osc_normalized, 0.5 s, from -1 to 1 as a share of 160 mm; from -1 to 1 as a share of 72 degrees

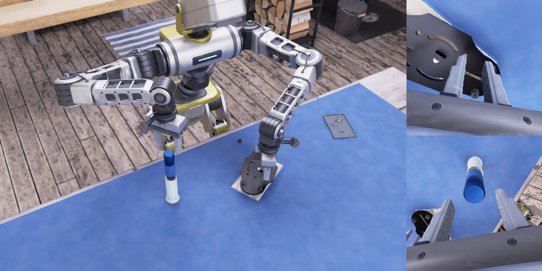R 361 -277 1013, 0 0 -100, -82 -57 -1, 58. L 483 25 847, 2 3 -100, 81 -58 0, 24. Base. Camera 1171 -601 1854, -65 36 -68, 48 88 0

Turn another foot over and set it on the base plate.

[0.000, 0.000, 0.000, 0.000, 0.000, 0.000, -0.06, -0.104, 0.197, 0.025, 0.011, -0.026, -0.422, 0.57, 0.000, 0.000, 0.000]
